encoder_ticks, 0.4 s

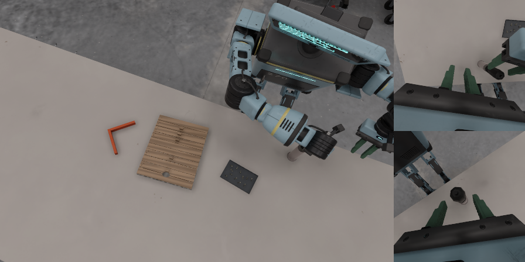R joints 132 -5 -90 68 -48 90 97, 410 137 977, -50 20 -84, 39 92 -1, 62. L joints 138 59 -71 122 102 -107 -134, 433 271 1057, 24 2 -97, -32 -94 -9, 24. Torso joints 337. Base. Camera 913 -198 1811, -42 -11 -90, -34 94 5
3553,1988,1029,2820,1507,3068,3154,62,3616,2716,1236,3441,3206,828,524,24,337,0,0,2048

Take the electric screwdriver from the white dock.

3521,1995,1006,2891,1483,2993,3195,62,3616,2716,1236,3441,3206,828,524,24,337,0,0,2048
